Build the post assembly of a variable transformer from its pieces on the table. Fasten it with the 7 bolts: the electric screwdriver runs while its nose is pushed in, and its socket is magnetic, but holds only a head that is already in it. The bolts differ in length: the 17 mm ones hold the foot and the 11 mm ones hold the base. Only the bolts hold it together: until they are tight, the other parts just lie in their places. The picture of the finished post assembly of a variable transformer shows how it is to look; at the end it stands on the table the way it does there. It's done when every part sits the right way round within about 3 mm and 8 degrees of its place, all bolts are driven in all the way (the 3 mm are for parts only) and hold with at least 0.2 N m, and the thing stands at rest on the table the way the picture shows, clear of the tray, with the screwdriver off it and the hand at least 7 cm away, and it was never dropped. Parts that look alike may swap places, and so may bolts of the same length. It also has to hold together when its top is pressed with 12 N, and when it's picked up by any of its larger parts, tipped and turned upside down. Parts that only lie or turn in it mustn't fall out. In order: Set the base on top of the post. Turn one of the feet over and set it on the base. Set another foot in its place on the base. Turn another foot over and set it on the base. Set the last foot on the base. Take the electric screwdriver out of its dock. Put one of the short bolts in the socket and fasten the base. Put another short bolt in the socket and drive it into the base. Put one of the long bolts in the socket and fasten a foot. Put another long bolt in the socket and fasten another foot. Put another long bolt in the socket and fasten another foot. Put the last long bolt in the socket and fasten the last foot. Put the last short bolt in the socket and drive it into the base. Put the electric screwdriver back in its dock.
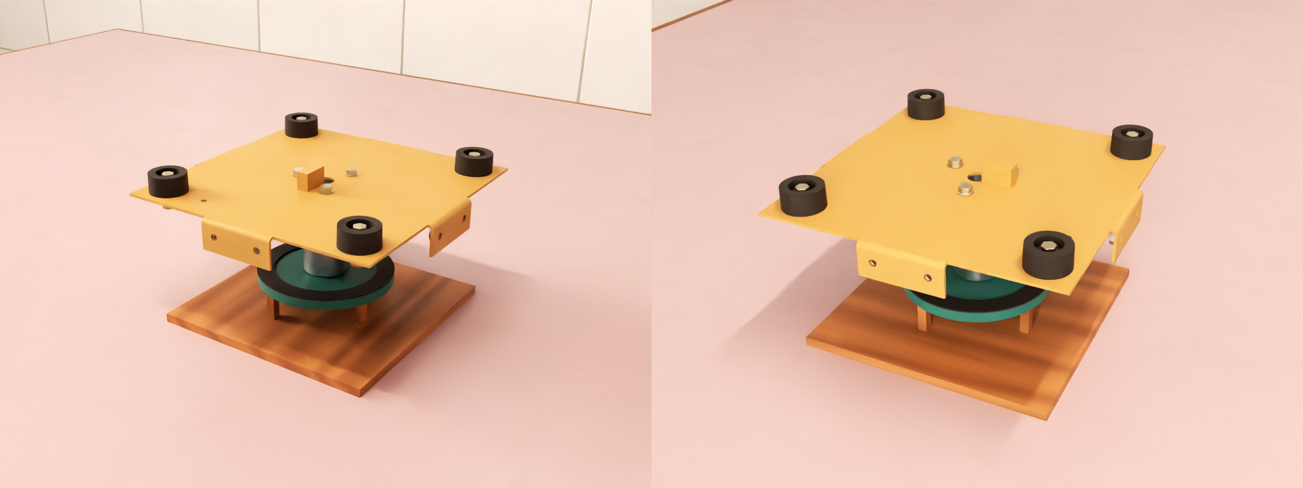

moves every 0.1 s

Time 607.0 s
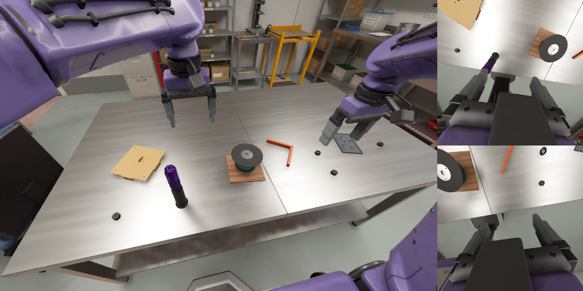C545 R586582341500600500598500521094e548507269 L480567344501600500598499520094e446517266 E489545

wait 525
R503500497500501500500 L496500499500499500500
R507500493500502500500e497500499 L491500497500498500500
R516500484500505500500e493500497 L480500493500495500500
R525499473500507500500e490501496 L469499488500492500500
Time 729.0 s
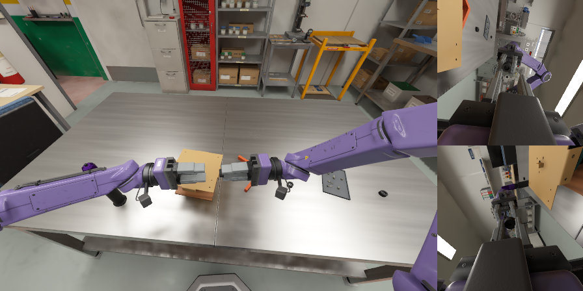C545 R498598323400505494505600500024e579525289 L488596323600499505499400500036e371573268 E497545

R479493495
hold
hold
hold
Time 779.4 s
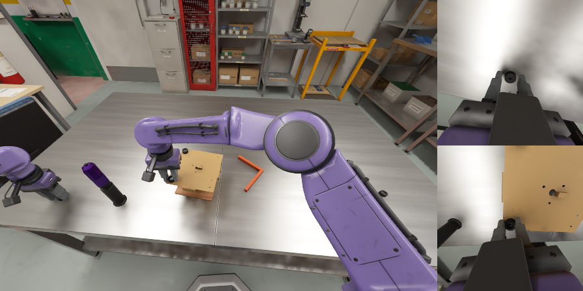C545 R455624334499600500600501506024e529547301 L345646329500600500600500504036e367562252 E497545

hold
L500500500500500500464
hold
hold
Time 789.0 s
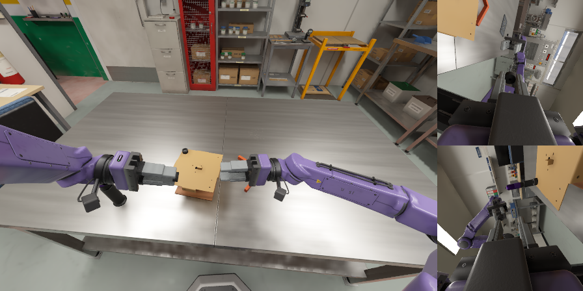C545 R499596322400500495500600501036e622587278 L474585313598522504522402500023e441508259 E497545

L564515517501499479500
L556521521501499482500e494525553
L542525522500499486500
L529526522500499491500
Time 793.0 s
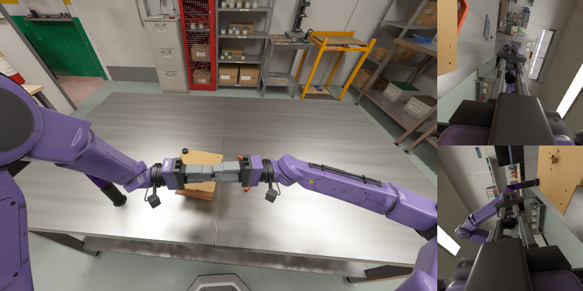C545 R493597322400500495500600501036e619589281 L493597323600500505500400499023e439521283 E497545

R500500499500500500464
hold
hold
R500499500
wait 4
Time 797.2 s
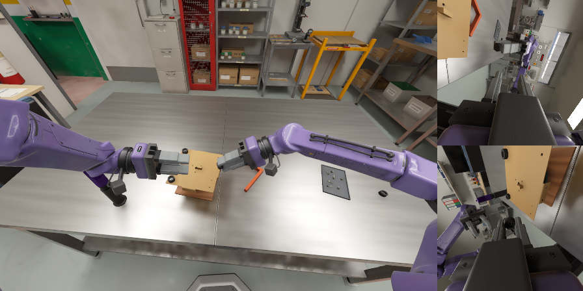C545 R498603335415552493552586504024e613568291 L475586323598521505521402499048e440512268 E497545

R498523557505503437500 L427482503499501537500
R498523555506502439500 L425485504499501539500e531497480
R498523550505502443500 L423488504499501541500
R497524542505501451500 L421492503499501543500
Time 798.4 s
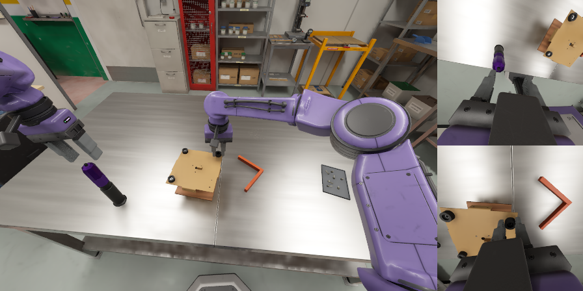C545 R497620361499600500600501506024e560546308 L407584326511599501599489499060e454511262 E497545

R499500500500500500500 L481515501499501512500
L492511501
L497506500
hold
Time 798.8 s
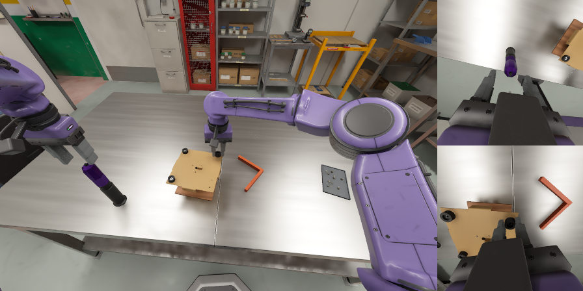C545 R496620361499600500600501506024e559546308 L402588326501600500600499498060e454512263 E497545

hold
hold
hold
hold
hold
hold
L500500500
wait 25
R500501500
R500503500
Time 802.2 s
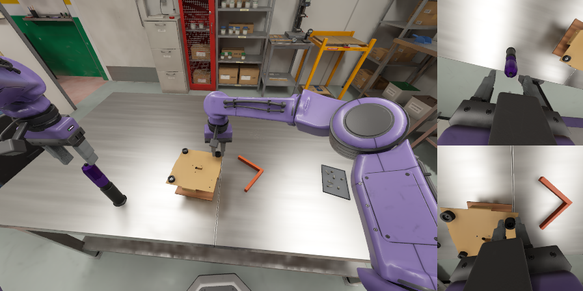C545 R496620361499600500600501506024e559546308 L402588326500600500600500498060e454512263 E497545

R500505500
R500507500
R500507500
R500506500
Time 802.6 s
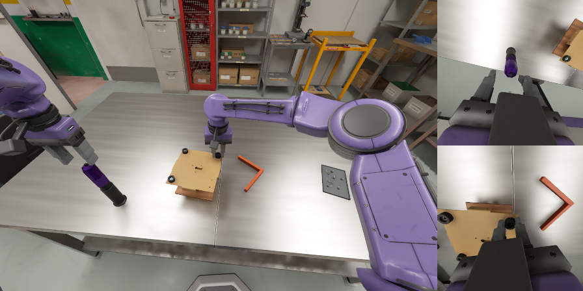C545 R496622361499600500600501506024e559546309 L402588326500600500600500498060e454512263 E497545

R500505500
hold
R500503500
R501503500
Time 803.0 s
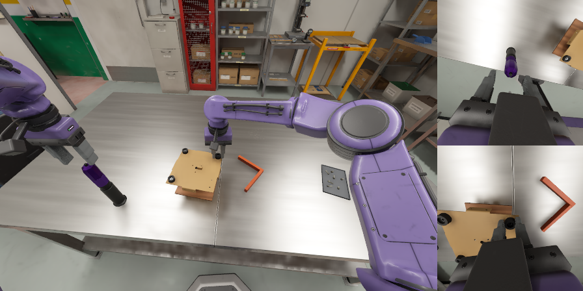C545 R496623361499600500600501506024e559547309 L402588326500600500600500498060e454512263 E497545

R501503500
R501503500
R500500500
hold
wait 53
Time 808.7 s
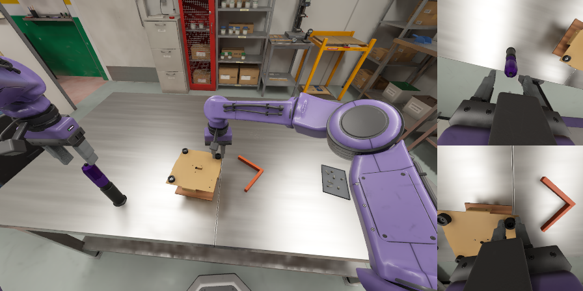C545 R496623361499600500600501506024e559547309 L402588326500600500600500498060e454512263 E497545

R500500500500500500515
R501500500500500500513
hold
R500496500
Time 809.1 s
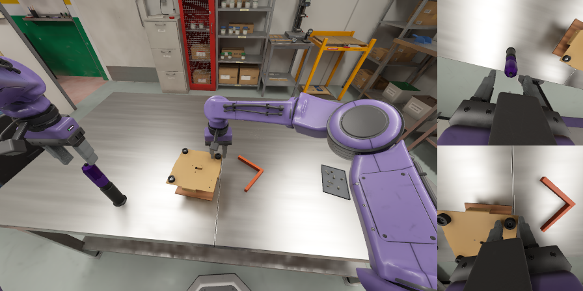C545 R497623361499600500600501506037e559547309 L402588326500600500600500498060e454512263 E497545

R500490500
R504484499
R510481498
R524483496
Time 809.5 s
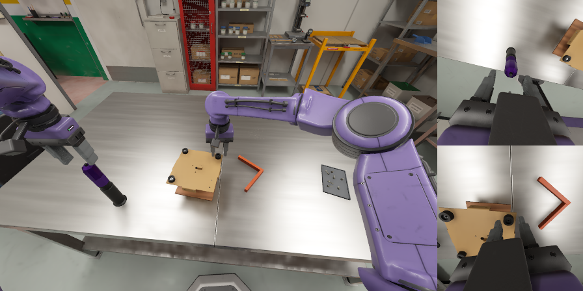C545 R498619361499600500600501506037e560545308 L402588326500600500600500498060e454512263 E497545

R539487494e535488490
R554492491
R564495488e556491483
R570499487
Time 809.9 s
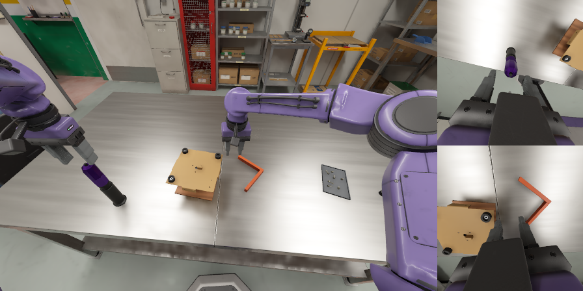C545 R514616358499600501600501506037e573541304 L402588326501600500600499498060e454512263 E497545

R574502487e561498477
R575504487
R575506486e558506472
R574507486
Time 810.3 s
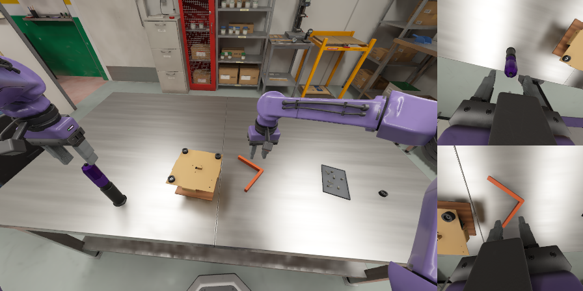C545 R537617355499600501600501506037e591540297 L402588326501600500600499498060e454512263 E497545

R573507486e553513468
R573507485
R574508485
R574508486e545523463
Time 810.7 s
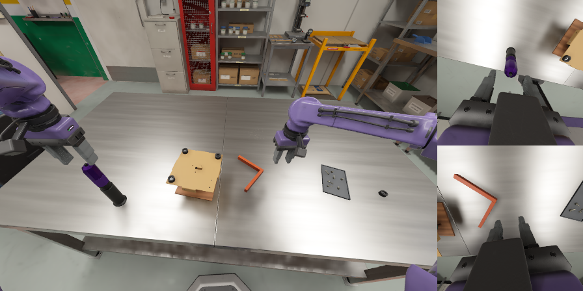C545 R559619351499600501600501506037e607545286 L402588326501600500600499498060e454512263 E497545

R574509486
R573510486
R572512485
R573512485e531535462
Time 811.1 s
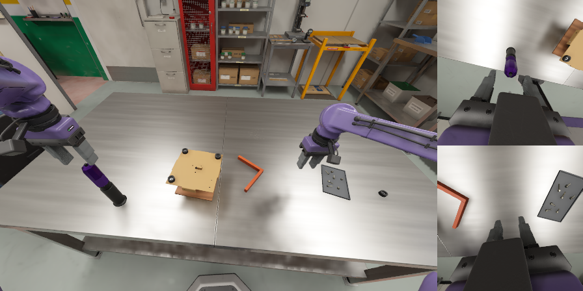C545 R581622347498600501600501506037e620553274 L402588326501600500600499498060e454512263 E497545

R574512485
R575511486
R575511487
R574512487
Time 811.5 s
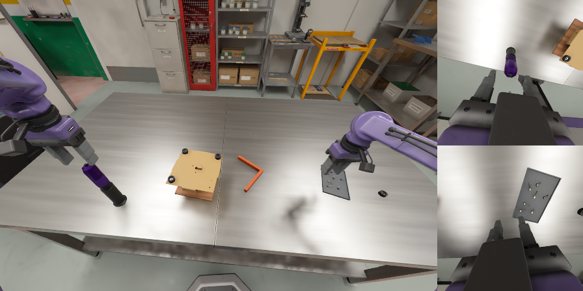C545 R604625343499600501600501506037e628565263 L402588326501600500600499498060e454512263 E497545

R573513488
R572515487
R572515487
R571516486
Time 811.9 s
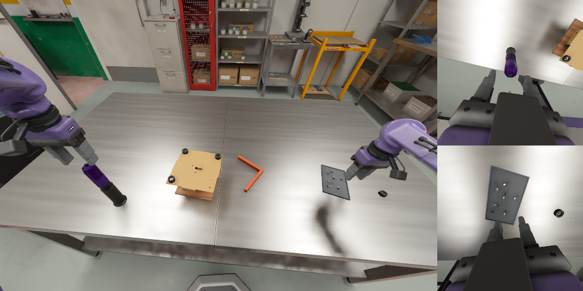C545 R626629339499600501600501506037e630574256 L402588326501600500600499498060e454512263 E497545

R571516487
R570517487
R567518487
R559518487
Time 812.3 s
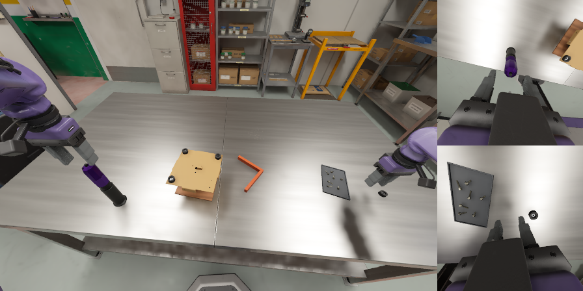C545 R647634336498600501600501506037e631578253 L402588326500600500600500498060e454512263 E497545

R551519489
R538517492
R526514495
R515510497
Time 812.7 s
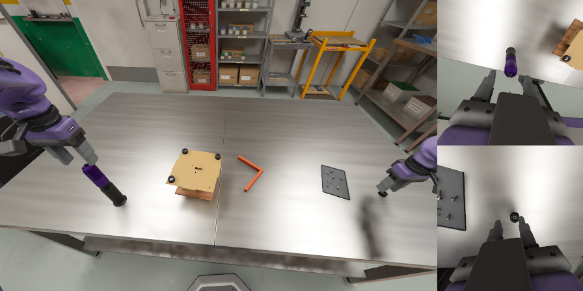C545 R658640333499600501600501506037e631577254 L402588326500600500600500498060e454512263 E497545

hold
hold
hold
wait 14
R501503500
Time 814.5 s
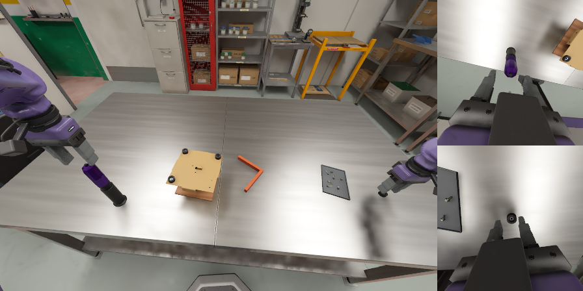C545 R659641333499600501600501506037e631577254 L402588326500600500600500498060e454512263 E497545

R502506500
R502510499
R503512499
R502513499
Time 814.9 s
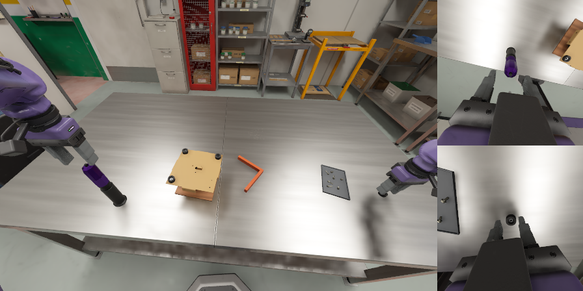C545 R660643333499600501600501506037e631577255 L402588326500600500600500498060e454512263 E497545

R501513500
R500512500
R500510501
R500507500
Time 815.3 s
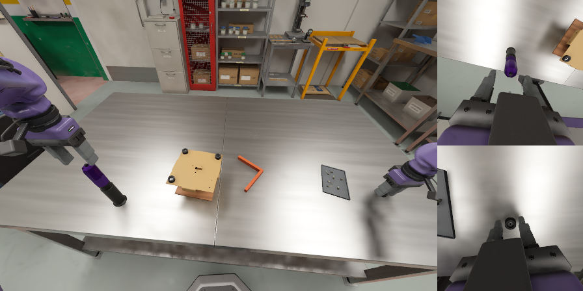C545 R660647333499600500600501506037e630576256 L402588326500600500600500498060e454512263 E497545

hold
hold
R500500500500500500464
hold
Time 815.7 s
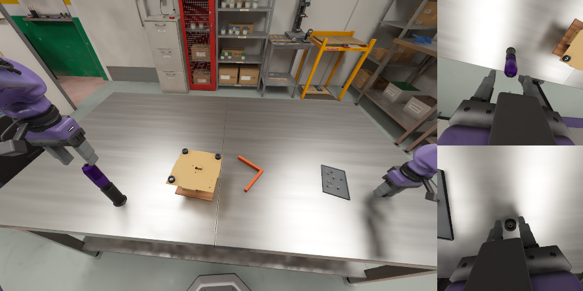C545 R660648333499600501600501506034e630576256 L402588326500600500600500498060e454512263 E497545

hold
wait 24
R500496500
R500490499
R495484499
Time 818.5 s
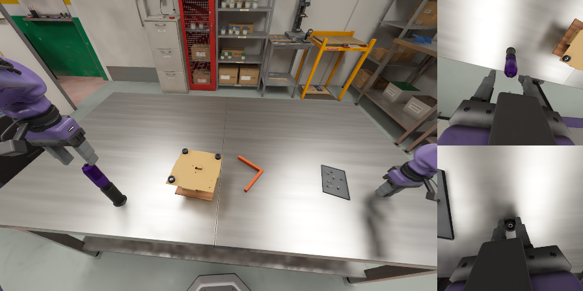C545 R660647333499600501600501506024e630576256 L402588326500600500600500498060e454512263 E497545

R489480498
R475478498
R461477499
R448478499
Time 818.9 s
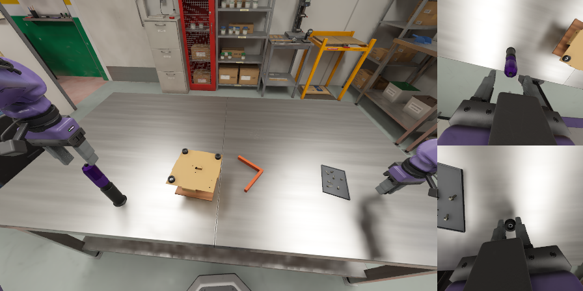C545 R654641333499600501600501506024e631581252 L402588326500600500600500498060e454512263 E497545

R439479499
R433480498
R430481498
R430483497
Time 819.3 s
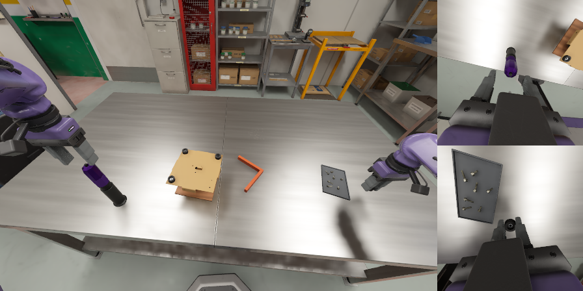C545 R635634332500600501600500506024e631585248 L402588326500600500600500498060e454512263 E497545

R430485497
R429487497
R428488497
R427489497
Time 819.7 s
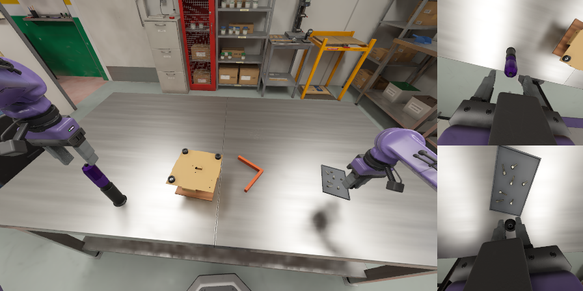C545 R614630332500600501600500506024e631583249 L402588326500600500600500498060e454512263 E497545

R427491497
R427491497
R428491497
R428491496
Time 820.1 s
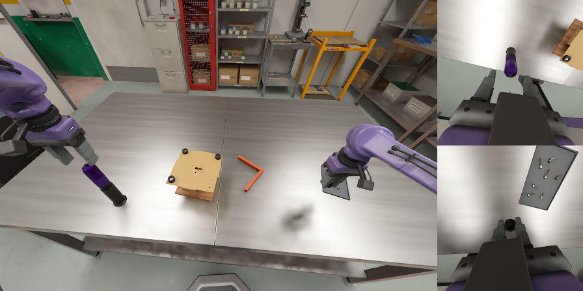C545 R592627331500600501600500506024e630573256 L402588326500600500600500498060e454512263 E497545

R428491496
R426491495
R425490494
R425490494e470457541
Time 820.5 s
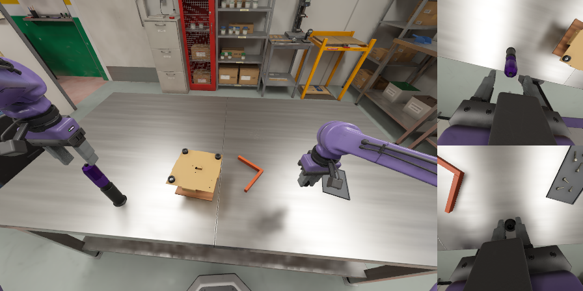C545 R570624330500600501600500506024e625560267 L402588326500600500600500498060e454512263 E497545

R426491495
R427492496
R428493497e457467540
R428492496
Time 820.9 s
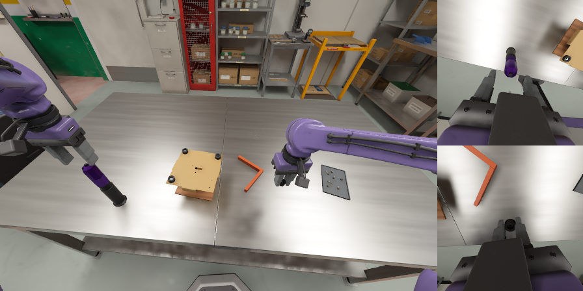C545 R548621329500600501600500506024e614547280 L402588326500600500600500498060e454512263 E497545

R428492496e451474536
R427493495
R425495496e443481534
R424497496
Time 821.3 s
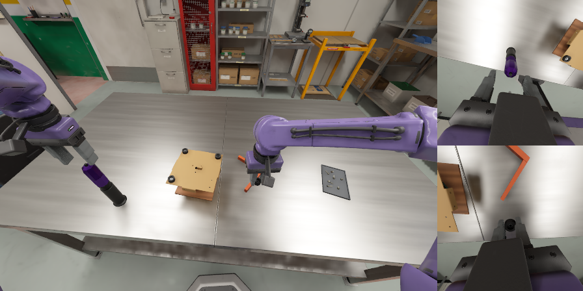C545 R527618328500600500600500506024e598539291 L402588326500600500600500498060e454512263 E497545

R424499497e437490529
R427501496
R431502497e440498521
R439504497
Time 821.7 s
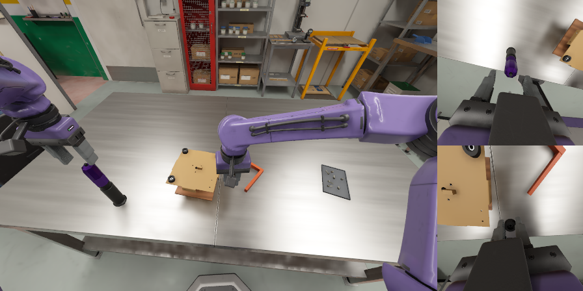C545 R505618327500600500600500506024e579535299 L402588326500600500600500498060e454512263 E497545

R447506498
R460508499
R473509499e476506508
R485507499
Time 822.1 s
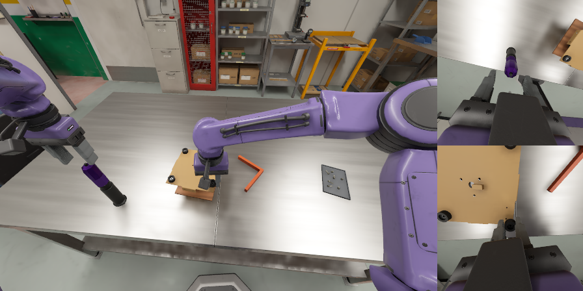C545 R491619326500600500600500506024e566536302 L402588326500600500600500498060e454512263 E497545

hold
hold
hold
R499500500
hold
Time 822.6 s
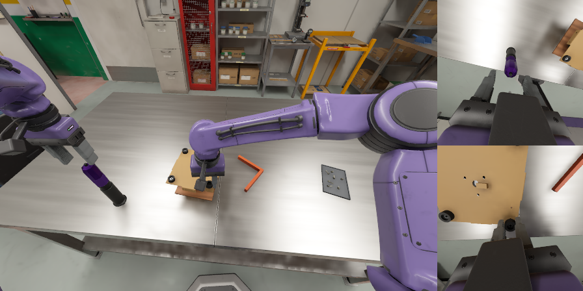C545 R489620326499600500600501506024e565537303 L402588326500600500600500498060e454512263 E497545

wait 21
R500501500
R500503501
R501505501
R501507501
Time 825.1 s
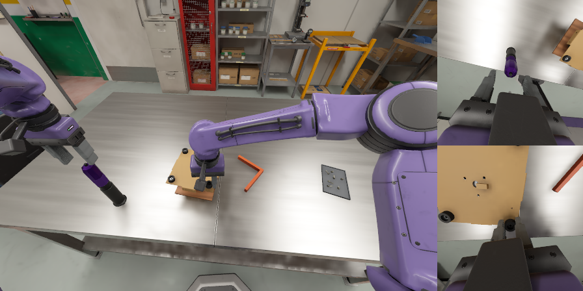C545 R489621326499600500600501506024e565537303 L402588326500600500600500498060e454512263 E497545

R501507500
R501507500
R501506500
R501505500
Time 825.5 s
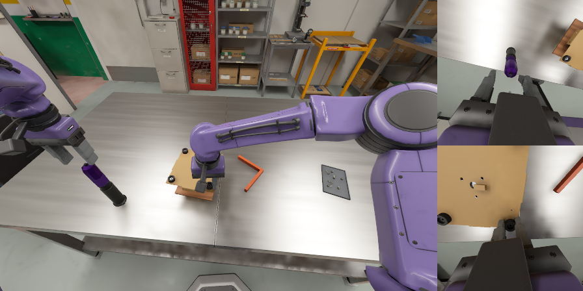C545 R489623327499600500600501506024e564538303 L402588326500600500600500498060e454512263 E497545

R500504501
R500504501
R500504500
R500503500
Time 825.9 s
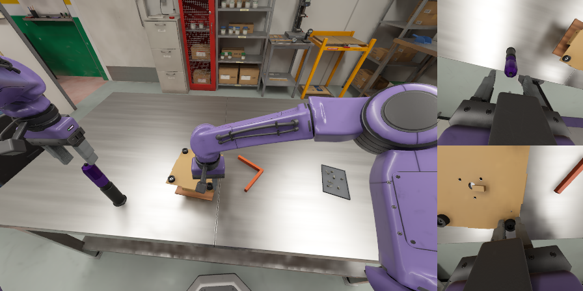C545 R489624327499600500600501506024e564538304 L402588326500600500600500498060e454512263 E497545

R500500500
hold
hold
hold
